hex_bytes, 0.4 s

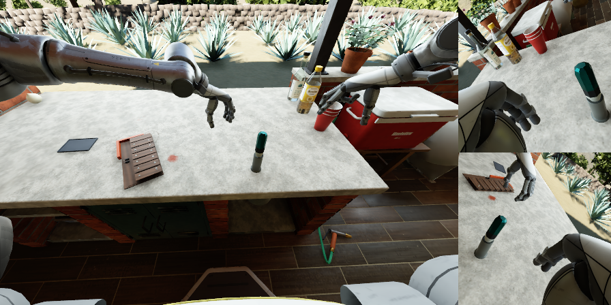R 356 267 419, 0 100 0, -79 0 61, 104, tips 9 -10 133, 26 112 135, 7 112 136, -11 43 71. L -31 333 483, 1 100 -8, -79 -4 -62, 59, tips 13 -14 134, 25 -88 135, 6 -89 135, -11 -89 131. Base. Camera 548, 0 72 69, 100 0 0

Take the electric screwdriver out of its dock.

800800800800800800012800800800800800800800800800800800800B9B58E7317E97E0746635800800800800800800800800800800800800800800800
